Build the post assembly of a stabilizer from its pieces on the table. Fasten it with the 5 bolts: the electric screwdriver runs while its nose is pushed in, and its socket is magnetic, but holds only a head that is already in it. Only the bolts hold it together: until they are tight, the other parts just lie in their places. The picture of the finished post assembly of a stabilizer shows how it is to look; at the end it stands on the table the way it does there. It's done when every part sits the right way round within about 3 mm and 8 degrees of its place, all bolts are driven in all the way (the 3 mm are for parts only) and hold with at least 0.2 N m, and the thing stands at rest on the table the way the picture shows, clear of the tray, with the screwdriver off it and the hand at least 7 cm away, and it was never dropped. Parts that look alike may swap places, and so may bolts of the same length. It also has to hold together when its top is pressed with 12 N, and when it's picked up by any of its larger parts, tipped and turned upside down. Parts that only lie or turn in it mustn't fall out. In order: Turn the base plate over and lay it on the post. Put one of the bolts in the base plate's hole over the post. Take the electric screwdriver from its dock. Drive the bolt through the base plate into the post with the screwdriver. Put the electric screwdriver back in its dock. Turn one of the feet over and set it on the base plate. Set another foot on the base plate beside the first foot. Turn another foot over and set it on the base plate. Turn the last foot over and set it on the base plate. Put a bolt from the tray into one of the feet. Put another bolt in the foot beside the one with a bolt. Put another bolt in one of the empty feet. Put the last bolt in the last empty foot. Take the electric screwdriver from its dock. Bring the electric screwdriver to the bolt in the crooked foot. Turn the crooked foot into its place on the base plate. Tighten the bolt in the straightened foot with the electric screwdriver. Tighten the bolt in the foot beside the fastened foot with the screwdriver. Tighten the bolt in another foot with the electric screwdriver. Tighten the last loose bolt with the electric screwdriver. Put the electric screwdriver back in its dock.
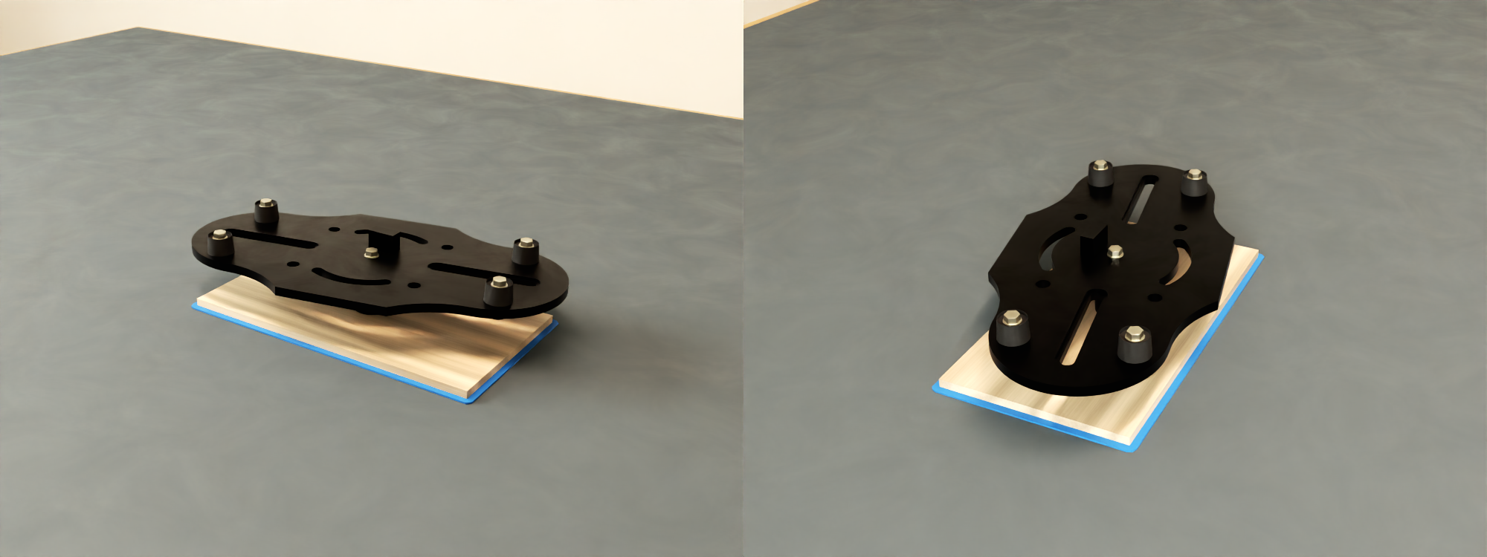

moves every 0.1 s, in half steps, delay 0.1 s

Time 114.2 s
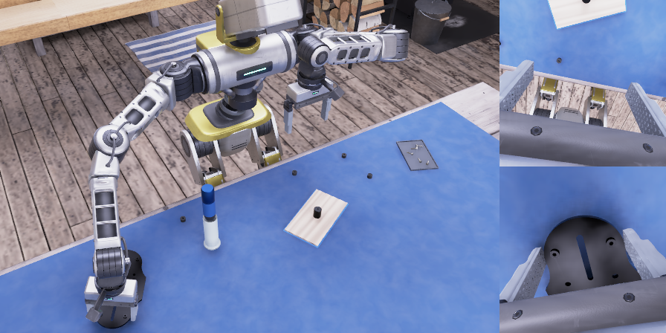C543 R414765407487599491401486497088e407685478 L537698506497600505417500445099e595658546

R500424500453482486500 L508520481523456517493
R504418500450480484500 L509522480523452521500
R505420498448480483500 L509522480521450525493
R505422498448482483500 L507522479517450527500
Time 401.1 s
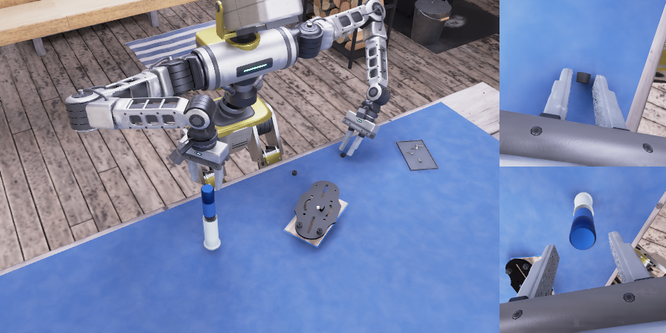C543 R472711466501600500411501545058e402667483 L579768560454579459434501576025e603682640

L500510500
L500508500
hold
hold
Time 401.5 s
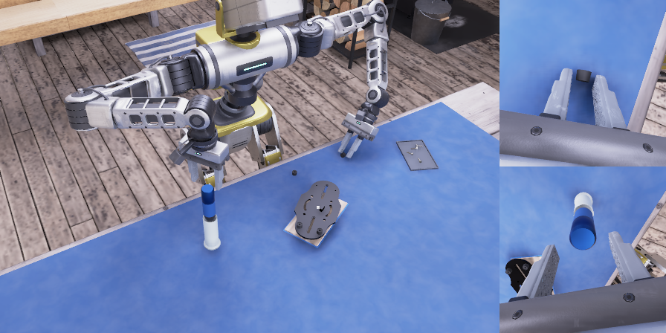C543 R472711466501600500411501545058e402667483 L579770560454579459434500575025e604682639

L500502500502498501475
hold
L500502500501500498500
hold
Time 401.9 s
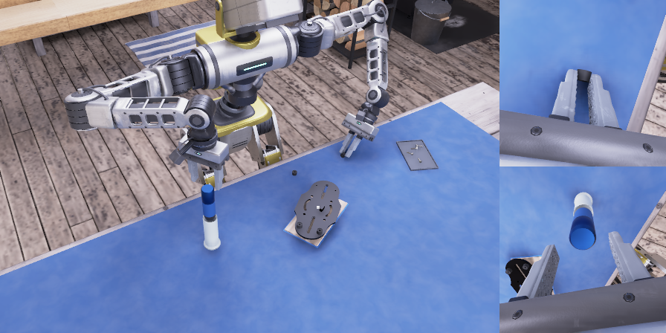C543 R472711466501600500411501545058e402667483 L579770560454579459434500575014e604682639

hold
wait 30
L500496500
L500484500
L498468495502502496500
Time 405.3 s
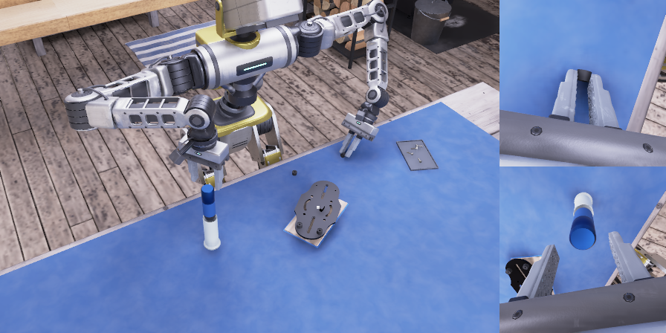C543 R472711466501600500411501545058e402667483 L579769560454579460434500575014e604682639

L496454486507504492500
L492448473517508482500
L488448455526512469500
L488452443531514460500
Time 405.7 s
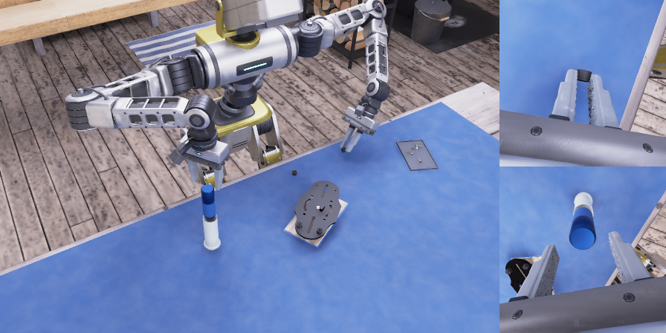C543 R472711466501600500411501545058e402667483 L578759556460586469438500578014e606681635

L490462440533512456500
L489474441531512455500e559512338
L487482440529512454500
L486488442528512454500
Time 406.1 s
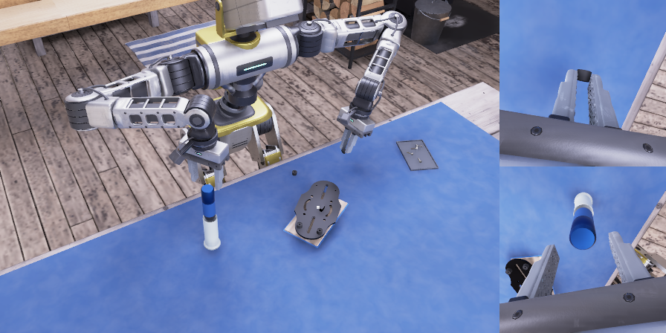C543 R472711466500600500411501545058e402667483 L575752543488599493446499584014e618683603

L483492443528514454500
L481496442526514453500
L480496441526514453500
L478498440524516452500e423486335
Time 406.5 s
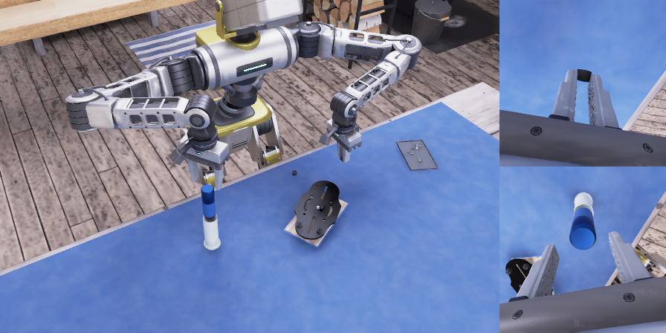C543 R472711466501600500411501545058e402667483 L571751529527595515455499589014e613683564

L478500440522516451500e404470350
Re500496500 L480500441521516450500e387464365
L481502442519514449500e374470384
L481508444517514452500e374486406
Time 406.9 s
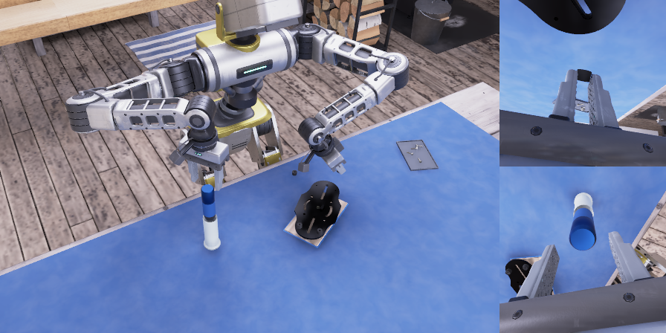C543 R472711466501600500411501545058e402667483 L568750518558578523464499593014e590676535

L483520452514514458500e382508429
L485524465510510469500e405514453
L490528481504506484500
L495522493501504494500
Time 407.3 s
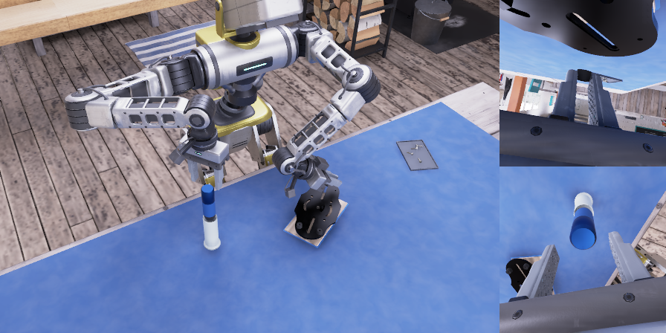C543 R472712466501600500411501545058e402667483 L564756509579556524471499596014e570679524

L499510497
hold
hold
hold
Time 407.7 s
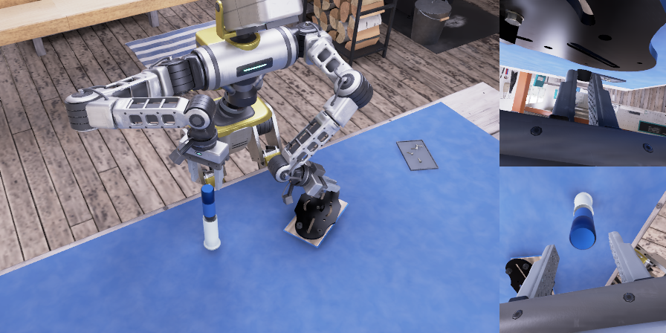C543 R472711466501600500411501545058e402667483 L564757508580556523472500596014e569680524

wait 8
L502504501
L502510501
L502512501
L499510502
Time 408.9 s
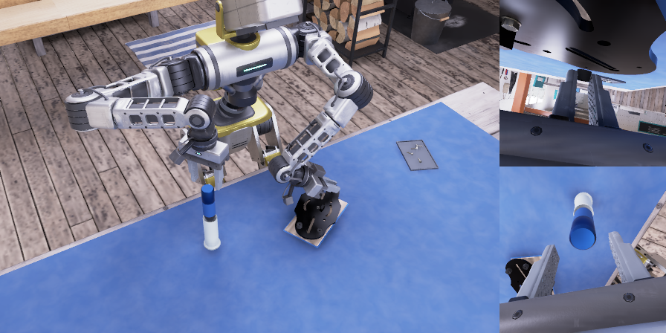C543 R472711466501600500411501545058e402667483 L565759509580556524472500596014e569681524

L499506502
L500504500
hold
hold
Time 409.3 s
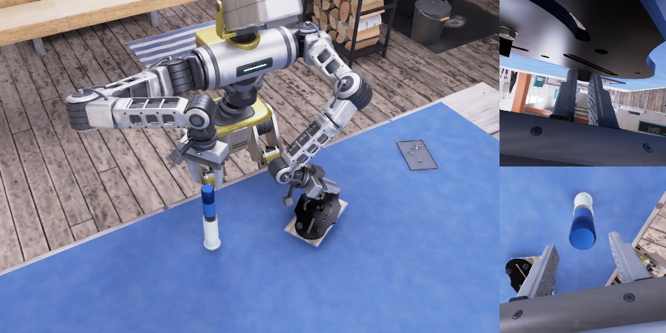C543 R472711466501600500411501545058e402667483 L565759509580555524472500596014e569682523

hold
hold
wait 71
L500504500501500503514
L500504500501500503510
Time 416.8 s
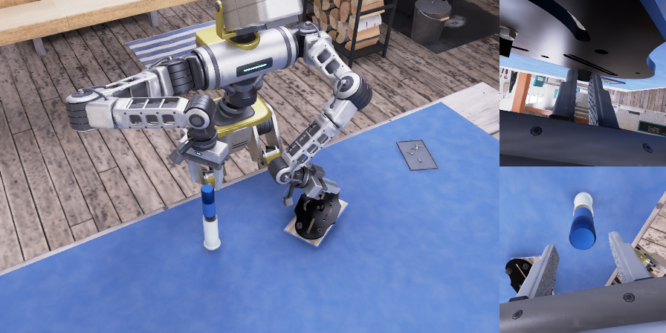C543 R472711466501600500411501545058e402667483 L565759509579556524472499596027e569682523

L502502501500500500500
L500492500
L500478500
L495464504498500508500
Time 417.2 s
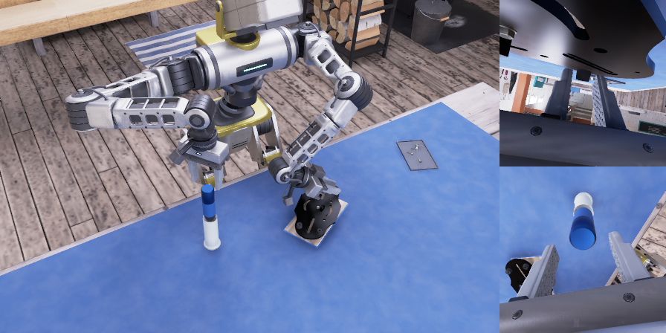C543 R472711466501600500411501545058e402667483 L565756509579556523472500596024e569681524

L489462512494500519500
L480468521491500534500e552450526
L473478529487498545500
L468488533485498553500
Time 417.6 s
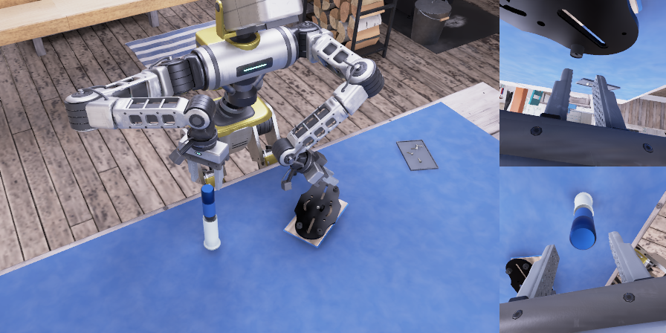C543 R472711466501600500411501545058e402667483 L561751513565574519472500596024e580671529

L467494532485500556500
L465498531486500554500
L465498531485500553500
L465500531484500555500
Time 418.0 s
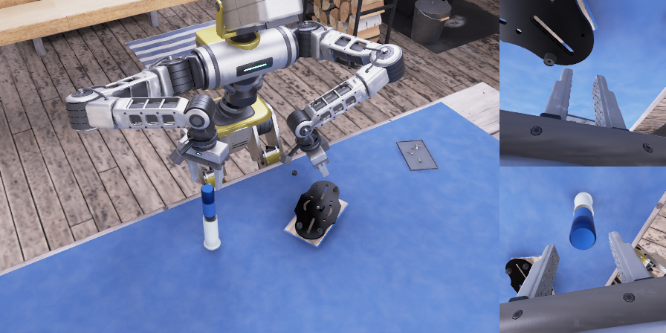C543 R472711466501600500411501545058e402667483 L553750520531595509472500596024e597670542

L467500532485500556500
L467502532486500554500e566524593
L467506532485498553505
L467510532484498555500
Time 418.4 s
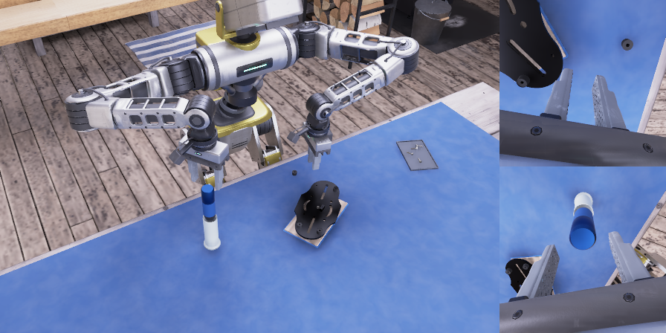C543 R472712466501600500411501545058e402668483 L546750526491600498472500596026e612675562

L468516533485500556500
L468528533486502554500
L467538532485500553500
L470546529485500549500e507542583
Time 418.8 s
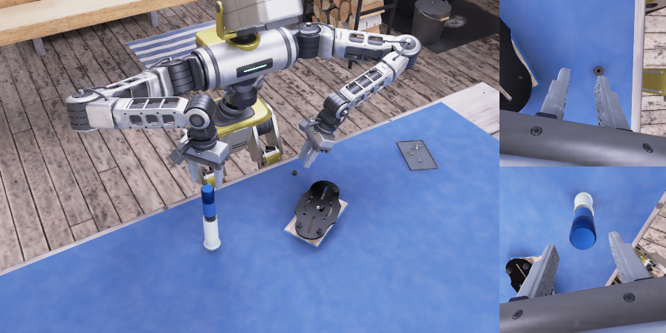C543 R472711466501600500411501545058e402668483 L539755533453587487472499596029e618687585

L477548526488500543500
L484544516491500529505
L493536510494498515500
L498520504
